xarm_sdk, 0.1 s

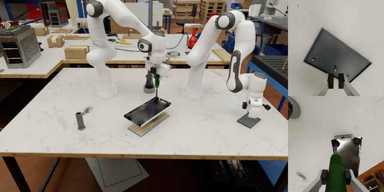R 293 47 263, 0 0 -100, 73 68 0, 31. L 396 662 50, 2 4 -100, 97 -26 1, 9. Camera 1458 -22 805, -86 -1 -51, -2 100 0
right.set_servo_cartesian([293.3, 47.2, 263.0, -179.9, 0.1, 133.1])
right.set_gripper_position(325)
left.set_servo_cartesian([396.2, 661.6, 49.8, 179.6, -2.7, 75.2])
left.set_gripper_position(93)

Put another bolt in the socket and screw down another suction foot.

right.set_servo_cartesian([293.3, 47.2, 257.5, -179.9, -0.1, 133.2])
right.set_gripper_position(218)
left.set_servo_cartesian([396.1, 661.6, 49.7, 179.6, -2.7, 75.2])
left.set_gripper_position(100)
